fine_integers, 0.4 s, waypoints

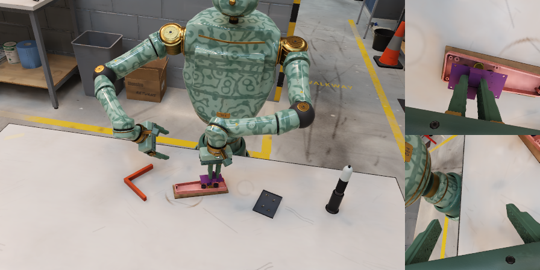R 376 -202 868, -48 59 -65, 87 21 -45, 98. L 467 5 831, 1 -1 -100, 35 -94 1, 15. Base. Camera 1409 75 1739, -79 -10 -61, -16 99 5
37588,-20178,86789,-15691,-16546,-1288,9780,46694,481,83148,30824,5498,184,1481,0,0,0

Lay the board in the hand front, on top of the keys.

37600,-20168,86797,-15660,-16540,-1290,9780,46704,475,80990,30911,5609,195,957,0,12,0
